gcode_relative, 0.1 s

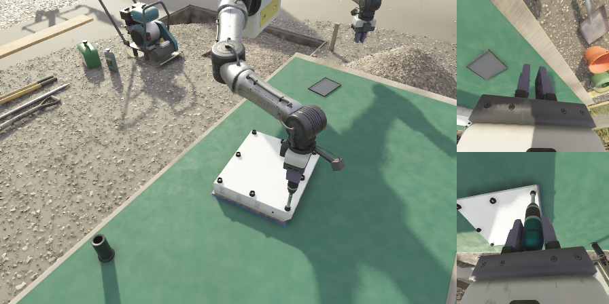R 477 -735 232, 1 0 -100, 2 -100 0, 31. L 459 300 179, 0 0 -100, 87 50 0, 14. Base. Camera 582 -1326 878, -33 63 -70, 89 46 -1

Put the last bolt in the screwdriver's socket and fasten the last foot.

T1 G91 G1 X0.1 Y-0.4 Z-1.9 A0.0 B0.0 C0.0 S0.0
